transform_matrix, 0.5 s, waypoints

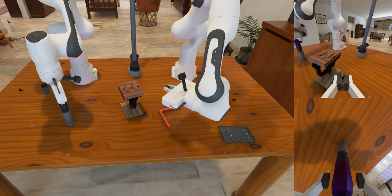R 477 -343 171, 0 0 -100, 87 50 0, 50. L 446 157 182, -70 -71 0, -71 70 0, 2. Camera 1118 3 669, -78 6 -63, 7 100 1
right matrix: -0.496 0.868 0.003 0.477 0.868 0.496 -0.002 -0.343 -0.003 0.002 -1.000 0.171; gripper: 0.050
left matrix: -0.007 -0.712 -0.702 0.446 0.000 0.702 -0.712 0.157 1.000 -0.005 -0.005 0.182; gripper: 0.002

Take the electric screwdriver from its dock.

right matrix: -0.496 0.868 0.003 0.476 0.868 0.496 -0.002 -0.342 -0.004 0.002 -1.000 0.171; gripper: 0.024
left matrix: -0.007 -0.711 -0.703 0.446 0.000 0.703 -0.711 0.157 1.000 -0.005 -0.005 0.182; gripper: 0.000
